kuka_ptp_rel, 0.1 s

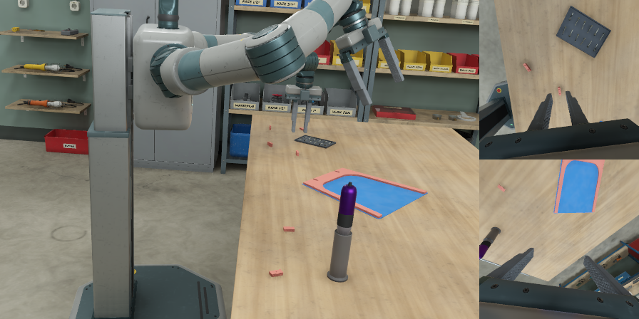R joints 120 63 -89 114 -94 98 -71, 595 -400 389, 48 -14 -87, 78 53 34, 128. L joints 89 46 -91 113 -92 88 -27, 556 225 101, -1 0 -100, 100 -8 -1, 34. Torso joints 626. Base. Camera 55 -1655 632, 14 93 -33, 99 -13 6

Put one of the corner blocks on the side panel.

L: PTP_REL {A1 -1.07, A2 -0.11, A3 -0.41, A4 -0.25, A5 -1.14, A6 -0.80, A7 -0.05}
